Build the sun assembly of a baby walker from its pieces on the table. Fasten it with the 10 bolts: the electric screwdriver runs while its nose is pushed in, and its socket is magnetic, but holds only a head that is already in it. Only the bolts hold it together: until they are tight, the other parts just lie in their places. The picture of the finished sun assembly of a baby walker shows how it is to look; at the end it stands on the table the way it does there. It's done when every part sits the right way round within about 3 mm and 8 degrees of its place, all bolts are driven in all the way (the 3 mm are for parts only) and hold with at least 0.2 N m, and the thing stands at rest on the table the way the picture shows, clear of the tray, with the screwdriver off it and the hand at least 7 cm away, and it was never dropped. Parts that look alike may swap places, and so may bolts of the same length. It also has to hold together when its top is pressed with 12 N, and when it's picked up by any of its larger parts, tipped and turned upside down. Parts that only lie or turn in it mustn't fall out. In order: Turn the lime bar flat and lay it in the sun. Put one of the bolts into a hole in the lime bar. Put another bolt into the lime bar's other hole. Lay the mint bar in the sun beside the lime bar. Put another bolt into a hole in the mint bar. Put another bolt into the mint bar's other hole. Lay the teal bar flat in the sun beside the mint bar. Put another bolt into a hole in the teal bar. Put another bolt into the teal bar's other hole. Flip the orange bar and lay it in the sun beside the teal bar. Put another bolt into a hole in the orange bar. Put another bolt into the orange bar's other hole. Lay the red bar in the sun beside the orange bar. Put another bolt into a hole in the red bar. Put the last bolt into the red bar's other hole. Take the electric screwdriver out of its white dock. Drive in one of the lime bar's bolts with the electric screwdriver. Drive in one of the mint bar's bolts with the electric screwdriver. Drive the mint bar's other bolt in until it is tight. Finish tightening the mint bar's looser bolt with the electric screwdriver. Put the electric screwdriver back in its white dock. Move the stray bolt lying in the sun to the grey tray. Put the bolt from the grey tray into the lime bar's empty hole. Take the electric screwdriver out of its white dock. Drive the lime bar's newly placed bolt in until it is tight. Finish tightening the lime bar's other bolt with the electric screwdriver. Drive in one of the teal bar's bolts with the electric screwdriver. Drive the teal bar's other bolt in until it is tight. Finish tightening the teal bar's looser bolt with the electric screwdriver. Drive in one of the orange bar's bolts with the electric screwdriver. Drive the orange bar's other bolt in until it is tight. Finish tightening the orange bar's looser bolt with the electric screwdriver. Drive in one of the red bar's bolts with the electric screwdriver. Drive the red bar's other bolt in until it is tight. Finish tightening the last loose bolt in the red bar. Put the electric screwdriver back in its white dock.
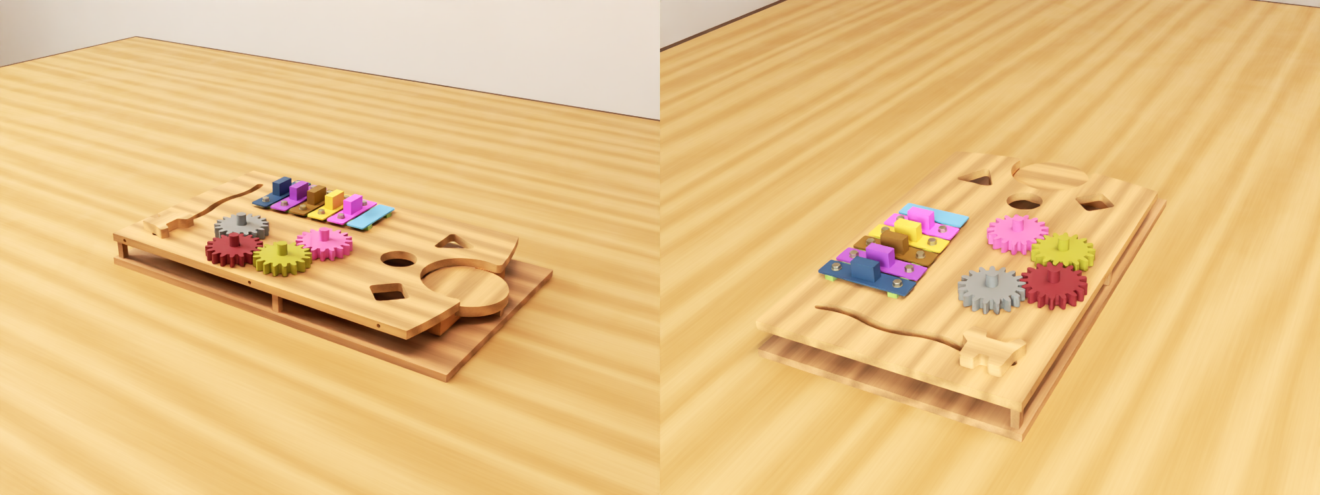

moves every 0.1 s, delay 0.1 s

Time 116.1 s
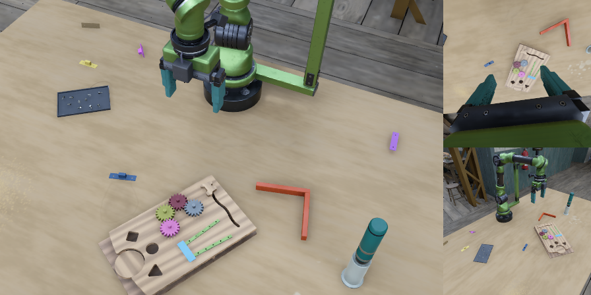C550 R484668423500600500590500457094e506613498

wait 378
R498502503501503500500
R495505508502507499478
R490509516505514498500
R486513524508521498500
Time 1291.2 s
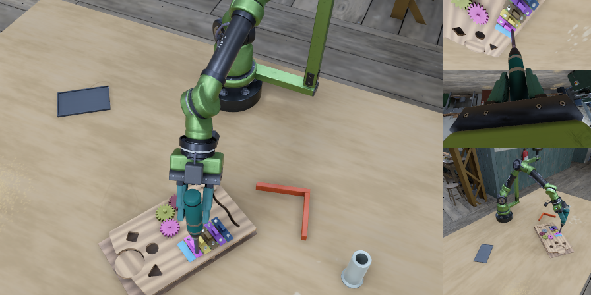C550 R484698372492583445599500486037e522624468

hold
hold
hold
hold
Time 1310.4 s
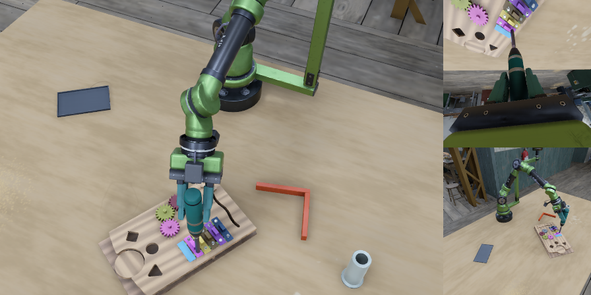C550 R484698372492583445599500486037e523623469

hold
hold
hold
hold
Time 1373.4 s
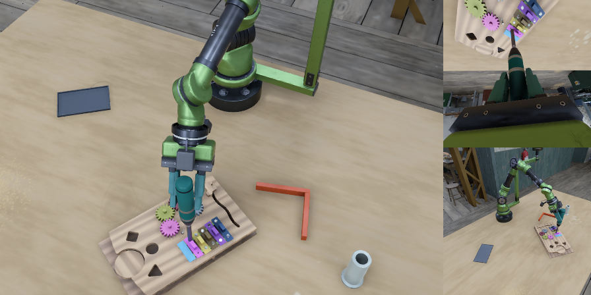C550 R480697378492583445599501486037e521621473

hold
hold
hold
hold
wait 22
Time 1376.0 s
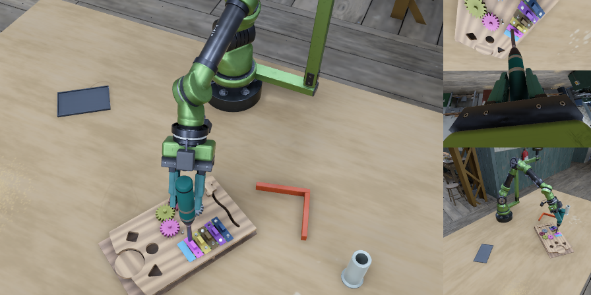C550 R480697378492583445599501486037e521621473

hold
hold
hold
hold
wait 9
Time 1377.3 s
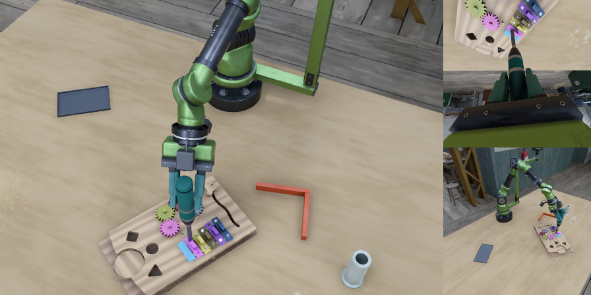C550 R480697378492583445599501486037e521621473

hold
hold
hold
hold
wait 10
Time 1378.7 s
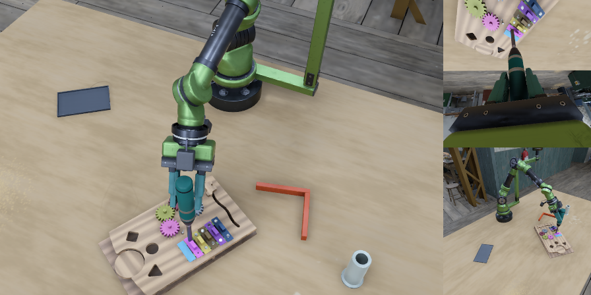C550 R480697378492583445599501486037e521621473

hold
hold
hold
hold
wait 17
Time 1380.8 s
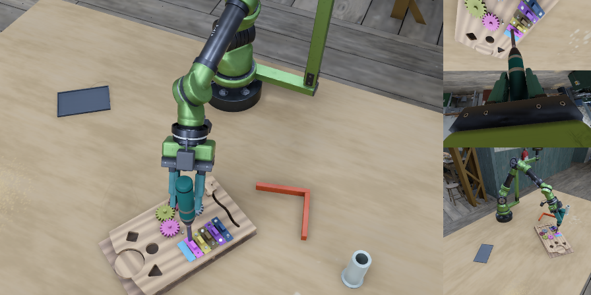C550 R480697378492583445599501486037e521621473

hold
hold
hold
hold
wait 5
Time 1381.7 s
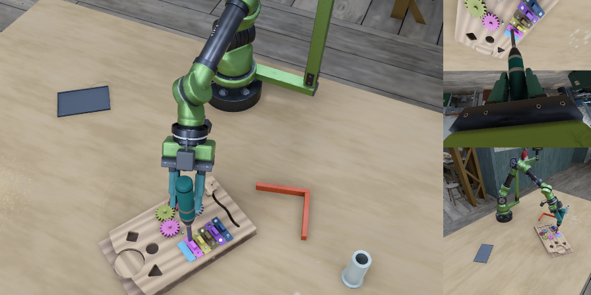C550 R480697378492583445599501486037e521621473

R498499501
R497499502
R498499502
R499499502
hold
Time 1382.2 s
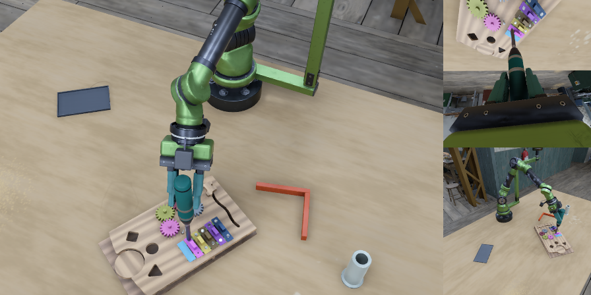C550 R479697379492583445599501486037e520621473

hold
R500500500
hold
R500500500
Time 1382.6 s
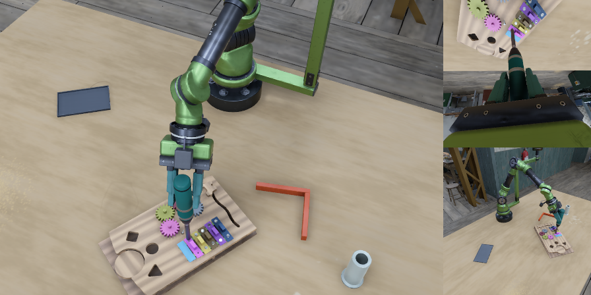C550 R479697379492583445599501486037e520621474

R500500499
R501500499
R502500500
R501500501
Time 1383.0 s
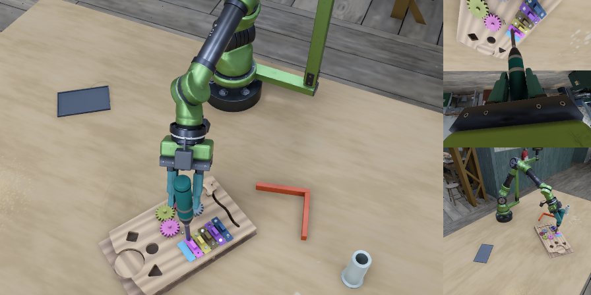C550 R479697379492583445599501486037e520621473

hold
R498499501
R499499500
R500499499
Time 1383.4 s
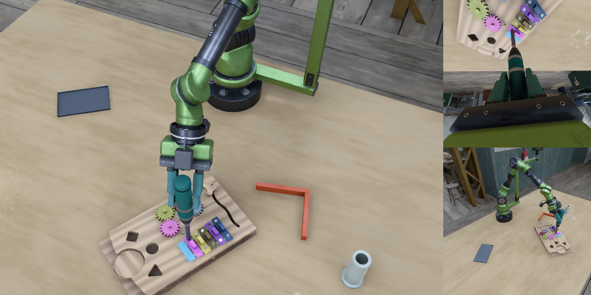C550 R479697379492583445599501486037e520621474

hold
hold
hold
hold
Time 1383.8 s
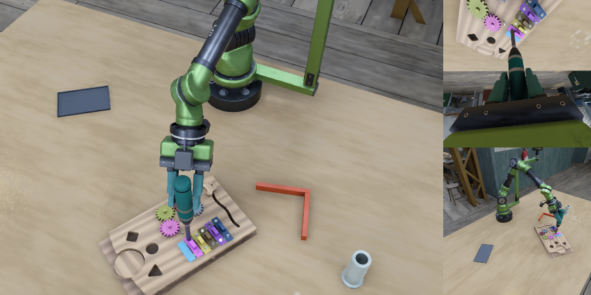C550 R479697379492583445599501486037e520621473

hold
hold
hold
hold
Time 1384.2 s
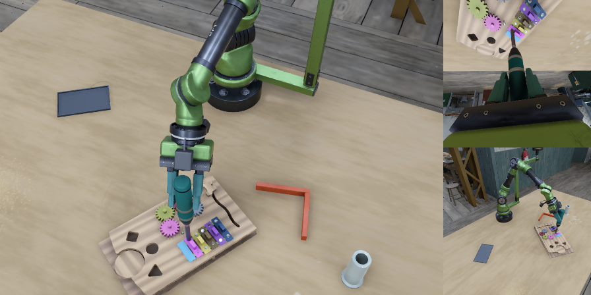C550 R479697379492583445599501486037e520621473

hold
hold
hold
hold
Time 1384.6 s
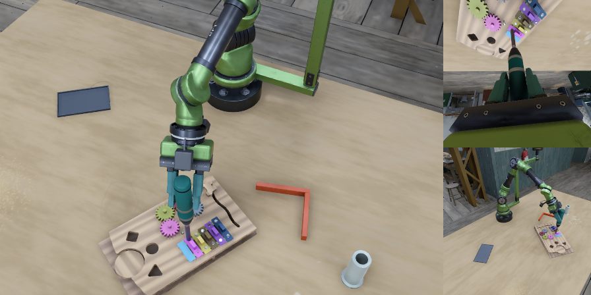C550 R479697379492583445599501486037e520621473

hold
hold
hold
hold
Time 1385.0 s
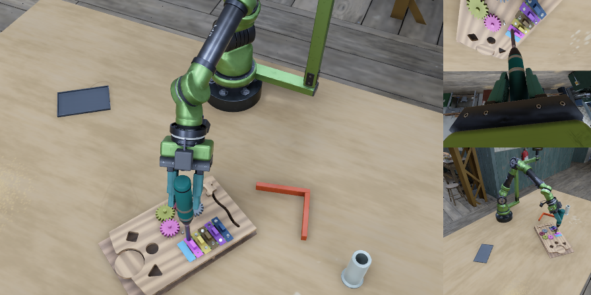C550 R479697379492583445599501486037e520621473

hold
hold
hold
hold
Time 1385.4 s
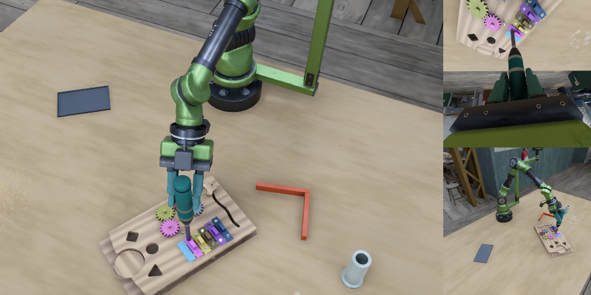C550 R479697379492583445599501486037e520621473

hold
hold
hold
hold
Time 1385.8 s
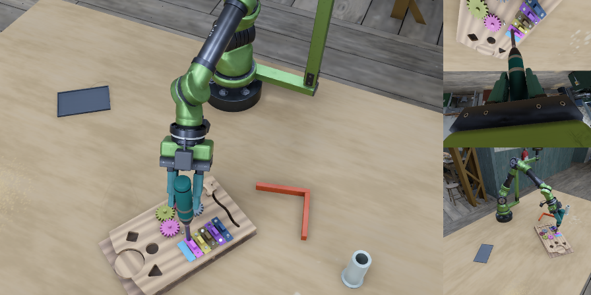C550 R479697379492583445599501486037e520621473

hold
hold
hold
hold
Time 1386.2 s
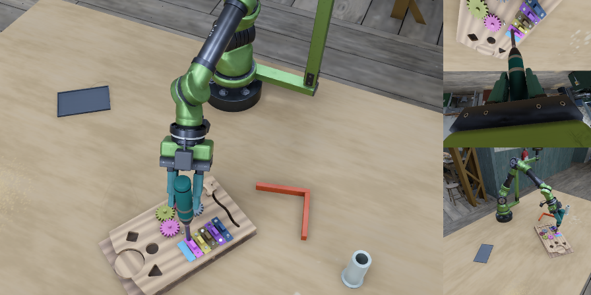C550 R479697379492583445599501486037e520621473

hold
hold
hold
hold
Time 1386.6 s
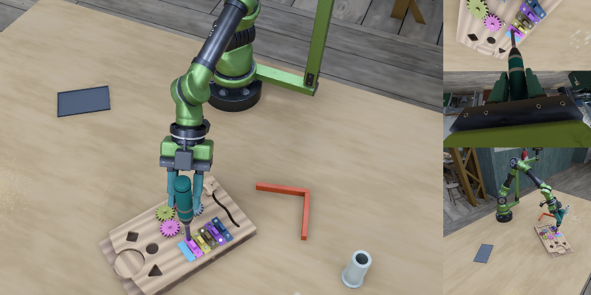C550 R479697379492583445599501486037e520621473

hold
hold
hold
hold
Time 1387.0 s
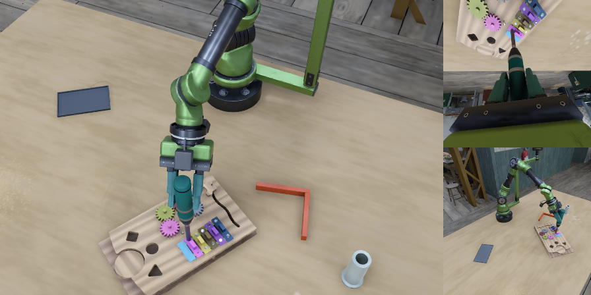C550 R479697379492583445599501486037e520621473

hold
hold
hold
hold
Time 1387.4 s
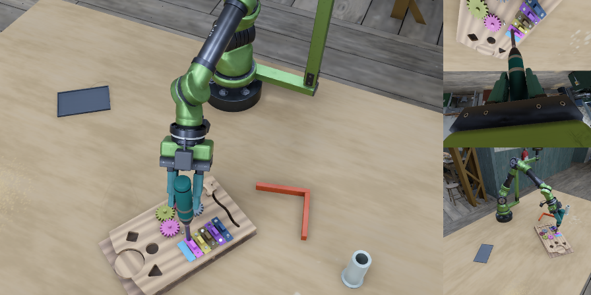C550 R479697379492583445599501486037e520621473

hold
hold
hold
hold
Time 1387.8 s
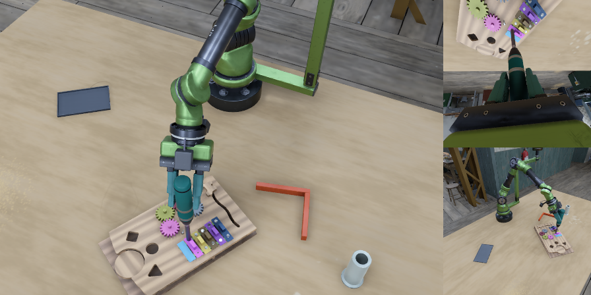C550 R479697379492583445599501486037e520621473

hold
hold
hold
hold
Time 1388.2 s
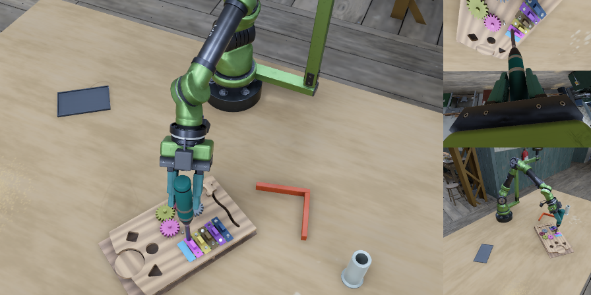C550 R479697379492583445599501486037e520621473

hold
hold
hold
hold
